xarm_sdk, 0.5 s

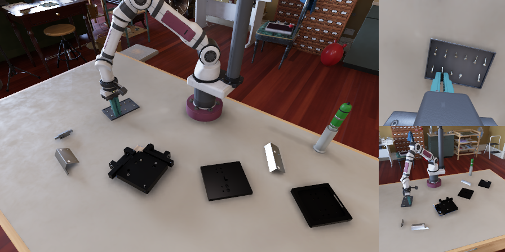R 275 -291 15, 0 0 -100, -100 8 0, 6. Camera 693 424 652, -59 -43 -68, -60 80 1
arm.set_servo_cartesian([274.9, -290.7, 15.0, -179.8, -0.2, -94.3])
arm.set_gripper_position(64)

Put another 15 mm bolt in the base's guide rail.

arm.set_servo_cartesian([282.8, -273.7, 55.1, -183.0, -0.4, -84.9])
arm.set_gripper_position(1)
